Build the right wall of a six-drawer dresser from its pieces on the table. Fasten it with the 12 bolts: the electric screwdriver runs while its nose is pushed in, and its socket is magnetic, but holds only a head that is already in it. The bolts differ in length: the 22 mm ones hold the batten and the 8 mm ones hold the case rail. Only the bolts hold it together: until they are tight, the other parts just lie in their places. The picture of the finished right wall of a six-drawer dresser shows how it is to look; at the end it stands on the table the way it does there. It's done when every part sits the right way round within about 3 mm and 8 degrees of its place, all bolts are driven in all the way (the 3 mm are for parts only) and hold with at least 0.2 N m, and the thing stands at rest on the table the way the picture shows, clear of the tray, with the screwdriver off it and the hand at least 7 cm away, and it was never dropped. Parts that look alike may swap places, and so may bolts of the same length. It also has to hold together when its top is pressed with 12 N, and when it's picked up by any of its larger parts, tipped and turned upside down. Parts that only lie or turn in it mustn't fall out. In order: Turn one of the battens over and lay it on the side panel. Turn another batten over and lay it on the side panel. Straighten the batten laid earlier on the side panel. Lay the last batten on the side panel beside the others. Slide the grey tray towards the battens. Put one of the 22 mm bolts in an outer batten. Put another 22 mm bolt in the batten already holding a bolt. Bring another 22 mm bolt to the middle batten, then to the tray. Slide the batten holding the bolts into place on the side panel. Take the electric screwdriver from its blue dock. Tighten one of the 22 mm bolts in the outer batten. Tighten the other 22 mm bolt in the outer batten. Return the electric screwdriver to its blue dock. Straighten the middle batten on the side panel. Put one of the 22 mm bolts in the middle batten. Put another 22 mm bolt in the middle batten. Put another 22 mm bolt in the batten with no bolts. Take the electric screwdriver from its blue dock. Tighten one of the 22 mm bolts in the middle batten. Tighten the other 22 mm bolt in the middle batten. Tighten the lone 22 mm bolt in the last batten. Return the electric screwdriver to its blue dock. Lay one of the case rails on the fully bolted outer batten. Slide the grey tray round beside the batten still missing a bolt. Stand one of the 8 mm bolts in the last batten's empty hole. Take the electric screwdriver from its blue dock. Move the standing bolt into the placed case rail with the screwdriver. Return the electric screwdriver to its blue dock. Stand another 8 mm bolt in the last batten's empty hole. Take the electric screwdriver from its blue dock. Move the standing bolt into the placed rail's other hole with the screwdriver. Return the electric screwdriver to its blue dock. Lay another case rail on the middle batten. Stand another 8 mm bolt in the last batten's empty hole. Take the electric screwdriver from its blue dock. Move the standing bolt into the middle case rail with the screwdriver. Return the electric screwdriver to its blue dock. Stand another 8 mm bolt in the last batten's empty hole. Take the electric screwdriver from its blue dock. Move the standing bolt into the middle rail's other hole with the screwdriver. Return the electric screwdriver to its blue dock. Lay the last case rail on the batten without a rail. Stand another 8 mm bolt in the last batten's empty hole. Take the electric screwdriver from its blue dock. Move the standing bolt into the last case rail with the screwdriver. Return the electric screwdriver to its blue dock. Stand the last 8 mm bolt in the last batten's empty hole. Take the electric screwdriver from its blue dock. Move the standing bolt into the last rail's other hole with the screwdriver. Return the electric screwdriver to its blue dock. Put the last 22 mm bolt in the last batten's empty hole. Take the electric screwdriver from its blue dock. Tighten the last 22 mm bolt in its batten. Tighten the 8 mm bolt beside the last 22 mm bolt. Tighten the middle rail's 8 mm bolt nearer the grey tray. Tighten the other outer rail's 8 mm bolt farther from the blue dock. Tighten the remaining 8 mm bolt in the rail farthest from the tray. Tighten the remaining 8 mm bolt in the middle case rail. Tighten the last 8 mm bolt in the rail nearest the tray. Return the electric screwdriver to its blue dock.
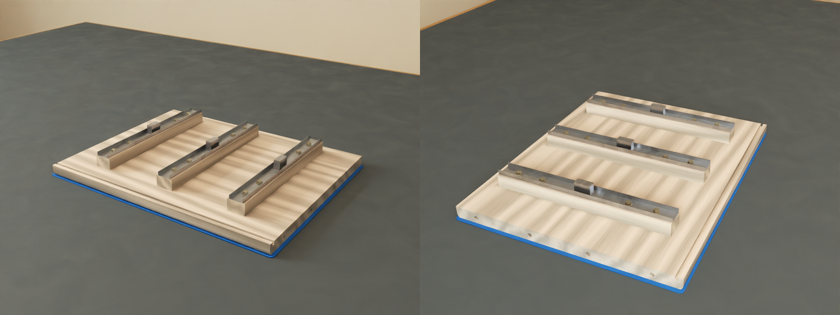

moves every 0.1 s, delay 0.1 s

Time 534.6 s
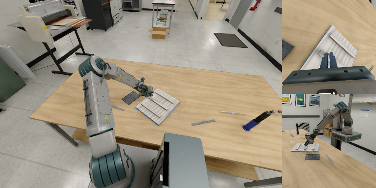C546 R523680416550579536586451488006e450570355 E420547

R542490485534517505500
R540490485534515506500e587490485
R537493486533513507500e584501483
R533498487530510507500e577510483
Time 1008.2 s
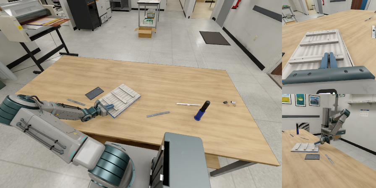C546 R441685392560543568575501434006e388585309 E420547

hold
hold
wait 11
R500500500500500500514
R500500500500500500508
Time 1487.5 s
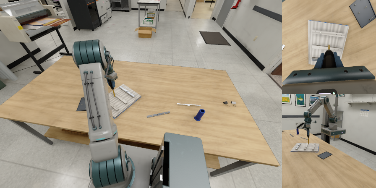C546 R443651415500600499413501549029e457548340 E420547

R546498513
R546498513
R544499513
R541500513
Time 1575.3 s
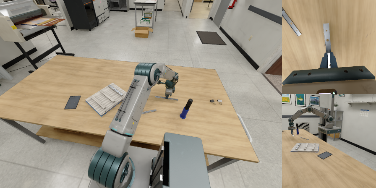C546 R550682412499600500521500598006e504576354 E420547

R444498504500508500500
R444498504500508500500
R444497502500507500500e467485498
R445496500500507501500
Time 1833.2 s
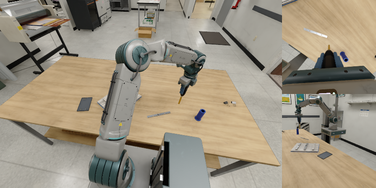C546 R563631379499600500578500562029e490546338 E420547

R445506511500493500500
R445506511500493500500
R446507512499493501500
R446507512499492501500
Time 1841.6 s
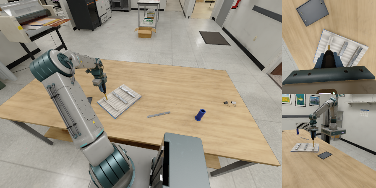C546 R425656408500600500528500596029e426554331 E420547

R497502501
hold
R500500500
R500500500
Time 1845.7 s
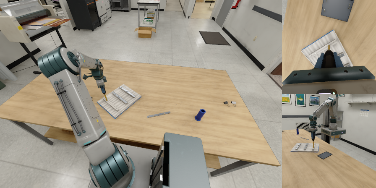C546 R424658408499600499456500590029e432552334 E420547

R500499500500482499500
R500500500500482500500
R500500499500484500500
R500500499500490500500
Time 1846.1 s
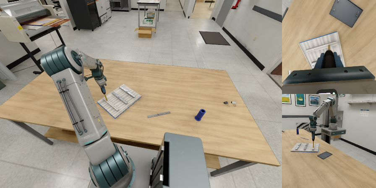C546 R424658408500600499435500576029e434552335 E420547

R500500500
hold
hold
hold
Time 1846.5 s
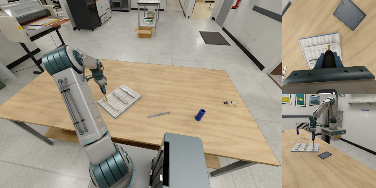C546 R424658408500600499430500572029e434552335 E420547

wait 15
R500499500
R500497500
R500495500
R500493499
R500491500
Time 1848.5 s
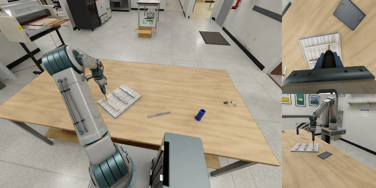C546 R424657408500600499430500572029e434551334 E420547

R501489500
R505487500
R511488500
R522490499
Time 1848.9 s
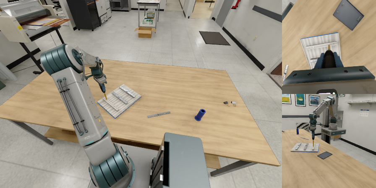C546 R425653408500600499430500572029e436549333 E420547

R531493498
R540496498
R545499497
R547499498
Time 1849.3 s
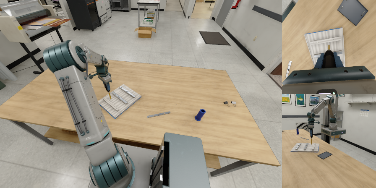C546 R438651408500600499430500572029e443546333 E420547

R547499498
R545499498
R541500499
R533503499
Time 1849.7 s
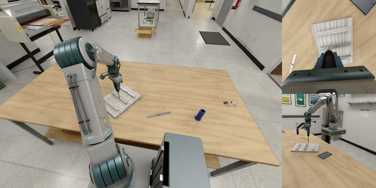C546 R457651407499600499430500572029e451544334 E420547

R524505500
R514506500
R506504500
hold
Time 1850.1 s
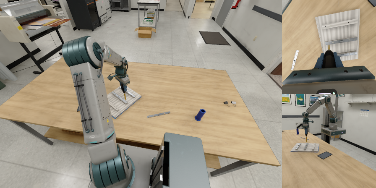C546 R465653407500600499430500572029e453545336 E420547

hold
hold
hold
hold
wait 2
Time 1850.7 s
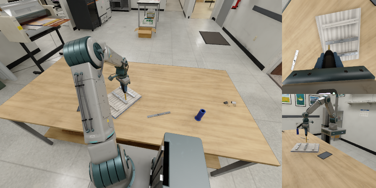C546 R465654407500600499430500572029e453545336 E420547

hold
hold
hold
hold
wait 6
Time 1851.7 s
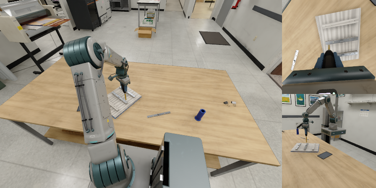C546 R465654407500600499430500572029e453545336 E420547

hold
hold
hold
hold
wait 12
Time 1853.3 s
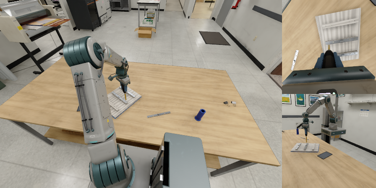C546 R465654407500600499430500572029e453545336 E420547

hold
hold
hold
hold
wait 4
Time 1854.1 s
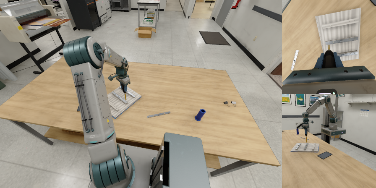C546 R465654407500600499430500572029e453545336 E420547

hold
hold
hold
hold
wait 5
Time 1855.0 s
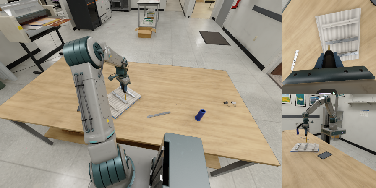C546 R465654407500600499430500572029e453545336 E420547

hold
hold
hold
hold
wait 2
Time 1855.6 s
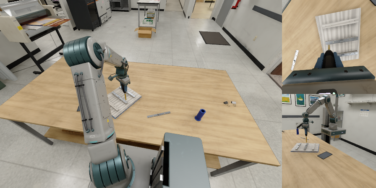C546 R465654407500600499430500572029e453545336 E420547

hold
hold
hold
hold
hold
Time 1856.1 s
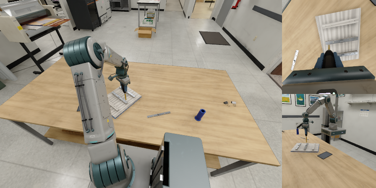C546 R465654407500600499430500572029e453545336 E420547

hold
hold
hold
hold
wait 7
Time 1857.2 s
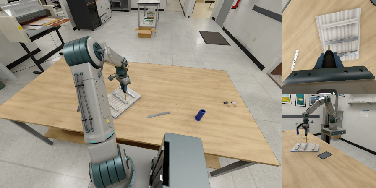C546 R465654407500600499430500572029e453545336 E420547

hold
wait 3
R499500499
R498501497
R497501496
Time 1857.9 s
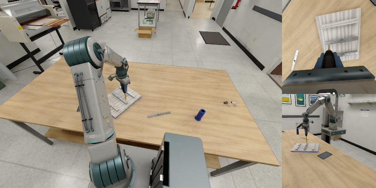C546 R465654407500600499430500572029e453545336 E420547

R497501496
R498501497
R497501497
R498501498
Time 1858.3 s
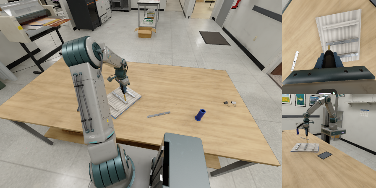C546 R464655405500600499431500572029e453544335 E420547

R498501498
R499501499
R500501500
R500501500
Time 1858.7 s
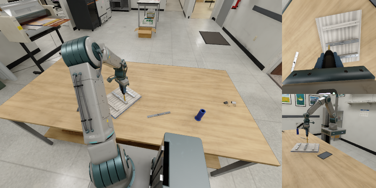C546 R464656405500600499430500572029e453544335 E420547

hold
R500500499
R500501499
R500501500
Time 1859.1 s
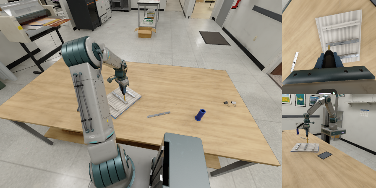C546 R464656405500600499430500572029e453545335 E420547

R500501500
R500501500
hold
R500501500
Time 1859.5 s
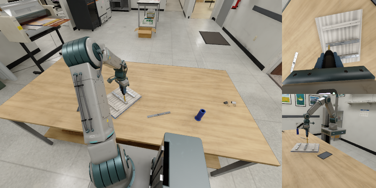C546 R464657405500600499430500572029e452545336 E420547

R500501500
R500499500
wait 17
R500500500
R500502500
R500504500
R500506500
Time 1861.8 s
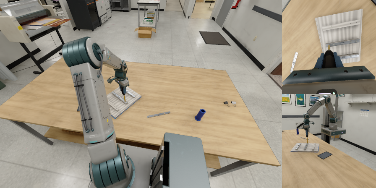C546 R464657405500600499430500572029e452545336 E420547

R500506500
hold
hold
hold
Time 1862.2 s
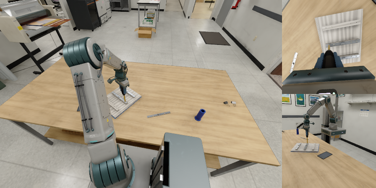C546 R464658405500600499430500572029e452546337 E420547

hold
hold
hold
hold
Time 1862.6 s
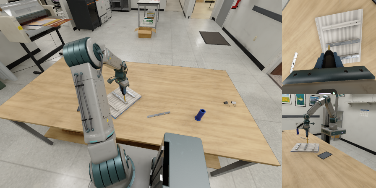C546 R464658405500600499431500572029e452546337 E420547

hold
hold
hold
hold
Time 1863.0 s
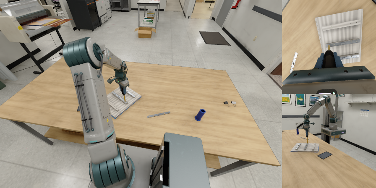C546 R464658405500600499430500572029e452546337 E420547

R500503500
R500501500
R500499500
R500499500
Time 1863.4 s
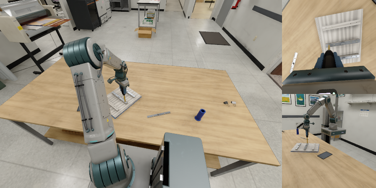C546 R464658405500600499430500572029e452545336 E420547

hold
R500500500
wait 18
R500499500
R501497500
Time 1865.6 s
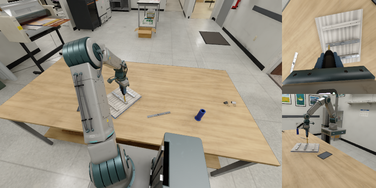C546 R464658405500600499430500572029e452545336 E420547

R501494500
R502489501
R503487503
R504487504
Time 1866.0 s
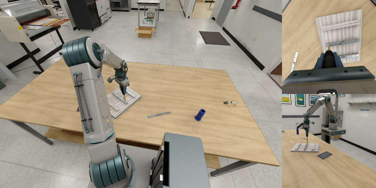C546 R464655405500600499431500572029e453544335 E420547

R505490504
R504492504
hold
R501498501
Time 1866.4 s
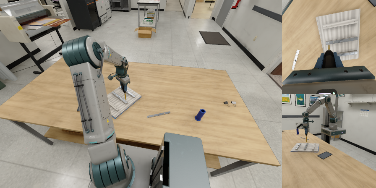C546 R466652407500600499431500572029e454544335 E420547

hold
hold
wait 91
R501499499
R506498498
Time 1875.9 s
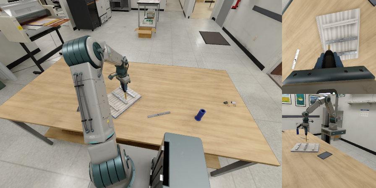C546 R466652407500600499430500572029e454544335 E420547

R514497495
R526496493
R537495490
R546493488
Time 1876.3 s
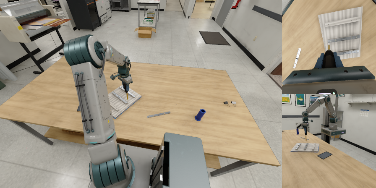C546 R473651405500600499430500572029e458542334 E420547

R550492486
R551491486
R551490487
R551490486
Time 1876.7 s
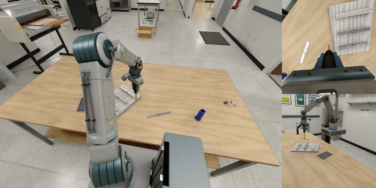C546 R491648401499600499430500572029e465540332 E420547

R551491485
R551491485
R552492485
R552492486
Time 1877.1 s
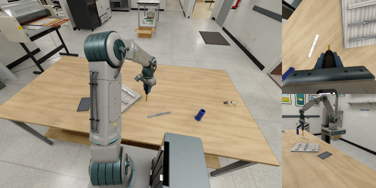C546 R511645395499600499430500572029e474539331 E420547

R551492486
R551492486
R552492486
R552491486
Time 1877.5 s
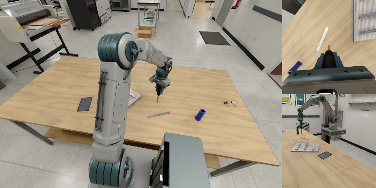C546 R535642389499600499430500572029e486540331 E420547

R552490486
R552490486
R553490485
R553491485
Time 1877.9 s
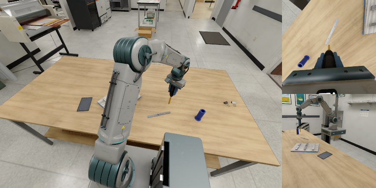C546 R556638383499600499430500572029e497543331 E420547

R552492486
R551493487500500499500
R551493487
R550494488
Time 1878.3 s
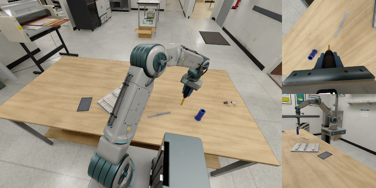C546 R575635379499600499430500572029e506548332 E420547

R549495488
R546495489
R543495489
R537497490
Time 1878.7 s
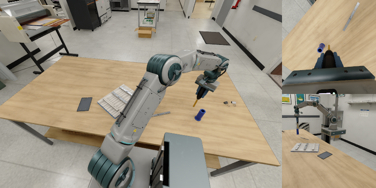C546 R597633373499600499430500572029e523559331 E420547

R531499491
R522499493
R515498494
R507499497
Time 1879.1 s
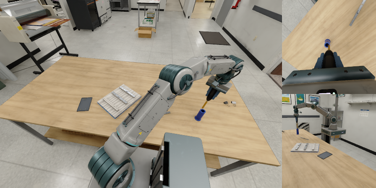C546 R608633370499600500430500572029e531566329 E420547

hold
hold
hold
hold
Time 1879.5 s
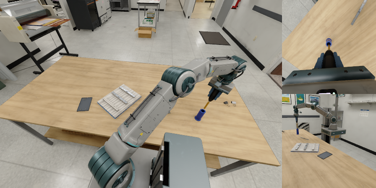C546 R610633370500600500430500572029e532566329 E420547

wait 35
R500502499
R500506498
R500514498
R500522499
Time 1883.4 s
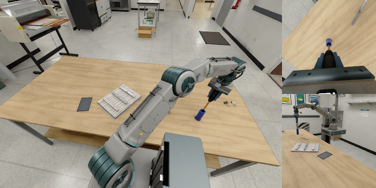C546 R610636369500600500430500572029e532567330 E420547

R500530500
R500534499
R500532500
R500529500
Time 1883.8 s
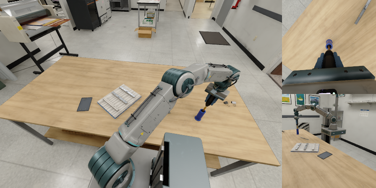C546 R610649369500600499430500572029e533570331 E420547

R500524501
R499520500
R500513500
R500508500
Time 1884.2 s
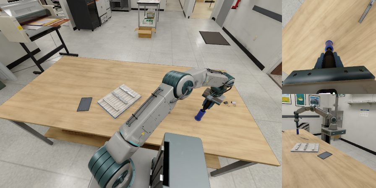C546 R610658369500600500430500572029e534574333 E420547

hold
hold
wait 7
R500500500
R500502500
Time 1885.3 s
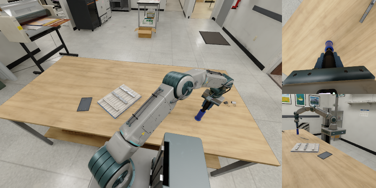C546 R610659369500600500430500572029e534574333 E420547

R499504499
R499505499
R499505499
R499505500
